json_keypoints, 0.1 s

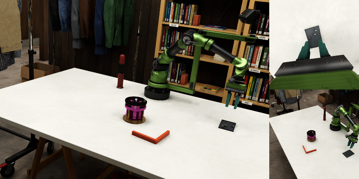R 178 487 118, 21 -1 -98, -6 -100 0, 32. Camera 1676 620 633, -86 -40 -32, -45 89 9
{"arm": {"points": [153.7, 489.1, 235.4, 180.0, 513.3, 117.9, 176.9, 461.4, 118.0]}}

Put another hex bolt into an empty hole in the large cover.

{"arm": {"points": [160.8, 505.8, 218.2, 192.5, 522.6, 100.7, 176.1, 473.2, 100.8]}}
